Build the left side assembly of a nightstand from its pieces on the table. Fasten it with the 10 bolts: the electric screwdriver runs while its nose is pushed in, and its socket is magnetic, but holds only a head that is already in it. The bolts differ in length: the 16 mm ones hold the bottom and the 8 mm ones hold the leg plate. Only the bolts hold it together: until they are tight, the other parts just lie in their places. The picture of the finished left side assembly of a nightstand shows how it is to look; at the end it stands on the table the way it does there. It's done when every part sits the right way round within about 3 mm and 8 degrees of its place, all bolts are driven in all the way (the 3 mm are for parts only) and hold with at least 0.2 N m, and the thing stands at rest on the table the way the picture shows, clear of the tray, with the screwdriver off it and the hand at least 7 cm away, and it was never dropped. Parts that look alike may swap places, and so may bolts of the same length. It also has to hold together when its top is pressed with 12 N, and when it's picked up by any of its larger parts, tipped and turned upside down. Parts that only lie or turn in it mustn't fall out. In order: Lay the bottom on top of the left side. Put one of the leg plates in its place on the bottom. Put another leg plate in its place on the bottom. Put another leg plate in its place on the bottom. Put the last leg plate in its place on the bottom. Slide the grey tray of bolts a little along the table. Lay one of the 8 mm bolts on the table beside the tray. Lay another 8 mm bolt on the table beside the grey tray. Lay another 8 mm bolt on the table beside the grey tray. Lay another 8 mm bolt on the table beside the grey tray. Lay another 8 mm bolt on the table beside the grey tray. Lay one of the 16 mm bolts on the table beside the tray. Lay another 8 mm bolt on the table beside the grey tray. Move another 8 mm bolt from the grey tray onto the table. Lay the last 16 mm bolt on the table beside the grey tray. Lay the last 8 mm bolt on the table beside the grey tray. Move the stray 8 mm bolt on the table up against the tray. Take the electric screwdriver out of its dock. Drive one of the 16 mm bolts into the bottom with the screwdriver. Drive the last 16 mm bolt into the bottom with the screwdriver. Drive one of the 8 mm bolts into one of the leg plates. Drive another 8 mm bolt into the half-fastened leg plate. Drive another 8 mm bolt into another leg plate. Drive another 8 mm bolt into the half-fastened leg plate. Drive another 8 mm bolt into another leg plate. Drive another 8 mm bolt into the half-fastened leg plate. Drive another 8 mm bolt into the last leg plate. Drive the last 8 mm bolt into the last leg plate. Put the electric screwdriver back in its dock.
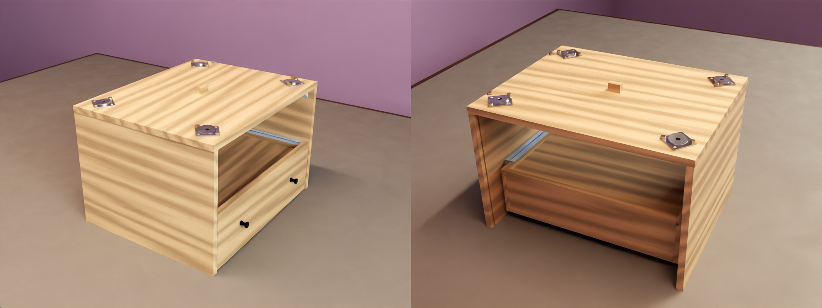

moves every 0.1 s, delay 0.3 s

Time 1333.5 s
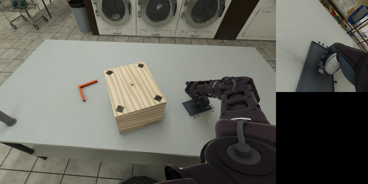C551 R593668362500600501600500500001t515529590i515550591m506536562r491533555l482532550e575576313 E474551

Rt500503500
Rt500499500i500500501
Rt500501499i500498499m500500499r500500499l500500499
Rt500502498i500498498m500500497r500500497l500500498
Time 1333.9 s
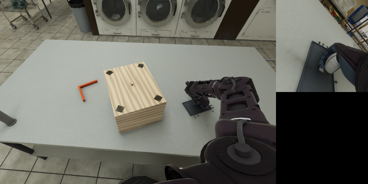C551 R593669362500600501600500500000t515533590i516545591m506536562r491533555l482532550e575576313 E474551

Rt500504498i500497498
Rm500500497l501500498
Rm500500497r500500498l501500498
Rt501503499r500500498
